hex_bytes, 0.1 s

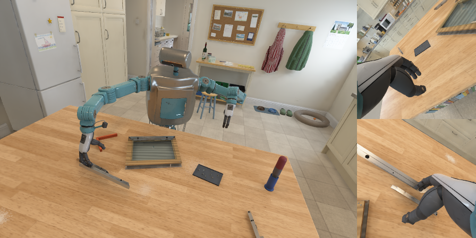R -347 647 719, 33 89 30, -45 43 -78, 83, tips 15 -1 124, 24 95 126, 6 100 126. L 369 589 1045, 1 100 0, 18 0 98, 30, tips 16 -24 124, 24 -69 125, 7 -70 125. Base. Camera 1501, 5 48 87, 99 -10 0

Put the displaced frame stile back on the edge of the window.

7FC7F27FA8058077FB216800800800800800800800800800800800800800800800AF3800800800800800800800800800800800800
